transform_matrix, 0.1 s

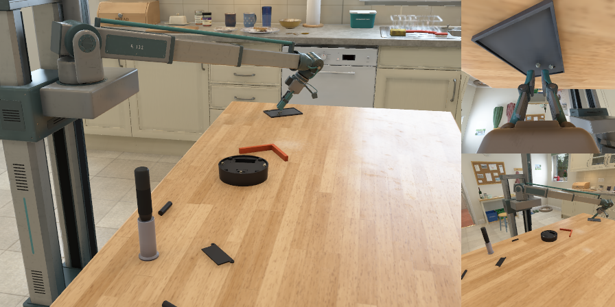R 588 698 36, -56 -13 -82, 22 -97 0, 13. Base. Camera 947 -1537 674, -24 90 -36, 97 25 -2
matrix: 0.799 0.225 -0.558 0.588 0.183 -0.974 -0.130 0.698 -0.573 0.002 -0.819 0.036; gripper: 0.013
base: 0.000 0.000 0.000

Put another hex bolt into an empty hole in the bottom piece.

matrix: 0.800 0.216 -0.559 0.588 0.176 -0.976 -0.125 0.698 -0.573 0.002 -0.819 0.031
